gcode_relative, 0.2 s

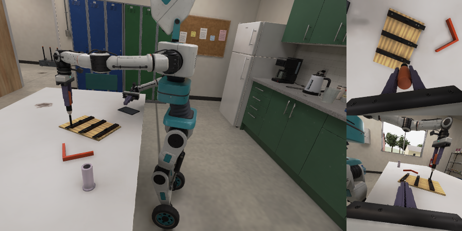R 408 -78 93, -9 99 -13, 100 9 0, 2. L 616 250 171, 1 0 -100, -31 95 0, 35. Base. Camera -106 1123 578, 11 -91 -40, -98 -16 11

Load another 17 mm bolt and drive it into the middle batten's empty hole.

T1 G91 G1 X0.0 Y0.0 Z0.0 A0.0 B0.0 C0.0 S0.0
T2 G91 G1 X0.0 Y0.0 Z0.0 A0.0 B0.0 C0.0 S25.2
